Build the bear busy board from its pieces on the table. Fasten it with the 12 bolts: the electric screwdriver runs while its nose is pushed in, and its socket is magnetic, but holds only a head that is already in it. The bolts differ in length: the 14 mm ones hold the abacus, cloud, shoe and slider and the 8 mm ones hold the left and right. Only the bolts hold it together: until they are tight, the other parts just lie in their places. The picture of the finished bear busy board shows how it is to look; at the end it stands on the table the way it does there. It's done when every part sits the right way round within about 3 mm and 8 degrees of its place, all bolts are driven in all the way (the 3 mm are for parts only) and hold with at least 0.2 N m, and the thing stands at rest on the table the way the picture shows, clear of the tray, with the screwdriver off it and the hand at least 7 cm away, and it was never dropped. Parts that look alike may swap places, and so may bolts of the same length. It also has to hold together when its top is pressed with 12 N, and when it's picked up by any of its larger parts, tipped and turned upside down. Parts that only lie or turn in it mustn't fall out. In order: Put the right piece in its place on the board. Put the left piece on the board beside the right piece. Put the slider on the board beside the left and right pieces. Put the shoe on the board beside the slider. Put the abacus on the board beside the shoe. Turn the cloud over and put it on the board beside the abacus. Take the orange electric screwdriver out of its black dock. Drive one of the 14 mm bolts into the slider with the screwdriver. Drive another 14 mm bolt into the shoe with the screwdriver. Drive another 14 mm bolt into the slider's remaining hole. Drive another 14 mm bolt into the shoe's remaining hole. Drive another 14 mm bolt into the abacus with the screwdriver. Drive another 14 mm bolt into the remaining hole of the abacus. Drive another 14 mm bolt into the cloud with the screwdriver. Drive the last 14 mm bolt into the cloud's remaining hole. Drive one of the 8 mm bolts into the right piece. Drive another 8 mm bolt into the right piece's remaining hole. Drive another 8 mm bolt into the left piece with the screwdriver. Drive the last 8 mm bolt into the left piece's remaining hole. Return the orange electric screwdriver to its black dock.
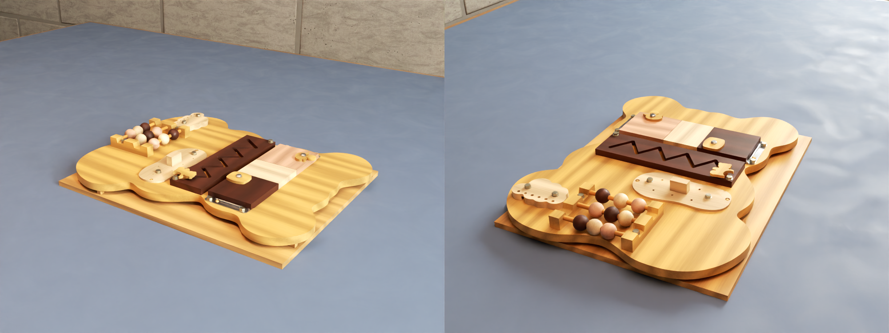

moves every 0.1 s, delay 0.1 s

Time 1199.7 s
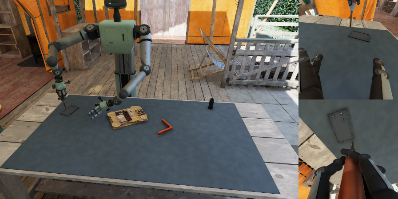C531 R316698594490599496581506442025t500488643i523491643m500530647r477499645e297611663 L382722585410542509510500600126t500576645i523398630m500426647r477398629e492651627

hold
hold
Rr500496498
hold
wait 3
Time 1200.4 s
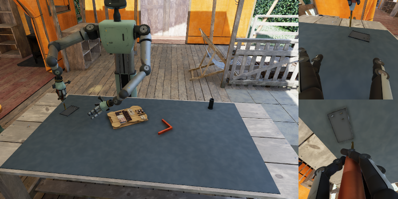C531 R316698594490599496581505442025t500488643i523491643m500530647r477498645e297612663 L382722585410542509510500600126t500576645i523398630m500426647r477398629e492651627

hold
hold
hold
hold
Rr500496499
hold
hold
Rr500495498
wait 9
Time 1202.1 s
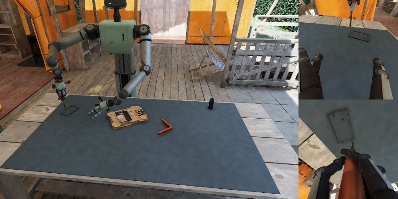C531 R316698594490599496581505442025t500488643i523491643m500530647r477499645e297612663 L382722585410542509510500600126t500576645i523398630m500426647r477398629e492651627

hold
hold
hold
hold
hold
hold
Rr500495497
hold
Ri500499500
hold
Ri500499499
Ri500498499
hold
Rr500496498
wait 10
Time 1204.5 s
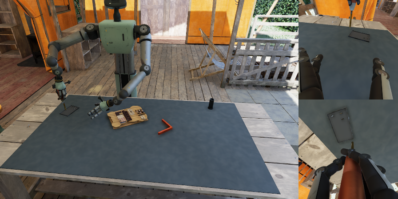C531 R316698594490599496581505442025t500488643i523491643m500530647r477499646e297612663 L382722585410542509510500600126t500576645i523398630m500426647r477398629e492651627

Rr500496499
hold
hold
Rr500495498
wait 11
Ri500498498r500495497
hold
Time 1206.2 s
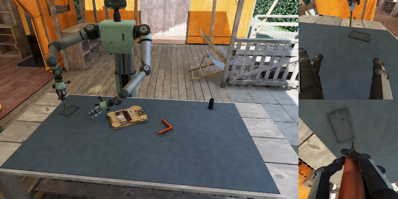C531 R316698594490599496581505442025t500488643i523491642m500530647r477498645e297612663 L382722585410542509510500600126t500576645i523398630m500426647r477398629e492651627

hold
Ri500499500
Rr500496498
hold
Ri500498499
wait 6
R505498501 L504499502500499500500
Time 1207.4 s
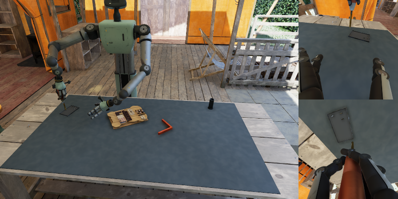C531 R316698594490599496581505442025t500488643i523491643m500530647r477498645e297612663 L382722585410542509510500600126t500576645i523398630m500426647r477398629e492651627

R509498501500499500500e502498495 L508499503500498501500
R517499502500497500500e502496492 L516499505499496501500
R524498502499496501500e504495489 L524498506499493501500
R534498502499495501500e507494484 L535498507499490502500
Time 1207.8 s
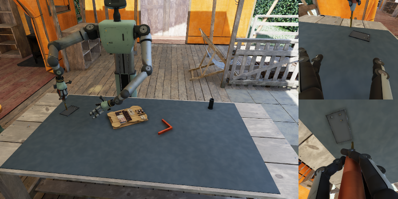C531 R321698594490599495583505445025t500488643i523491643m500530647r477498645e298610660 L387722586409541504505501600126t500576645i523398630m500426647r477398629e502655632

R543498501500493500500e510491477 L544498509499487503500
R549498502500492500500e514490472 L550500512499485503500
R550495502500492500500e516487470 L551498513498484503500
R551495503500492500500e520484468 L549497514498485503500
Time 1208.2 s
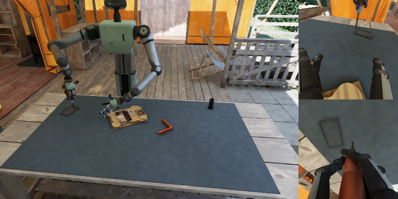C531 R340698594490599494588506454025t500488643i523491643m500530647r477498645e303605649 L406722590409538485485502599126t500576645i523398630m500426647r477398629e525659650

R552496504500492500500e525483465 L547498514499486504500
R553497503499492500500r500496499e530481463 L547499512498485505500
R552499502500492501500e534481463 L547502512498485505500
R551498502500491500500t500524485e539478464 L549501512498484505500
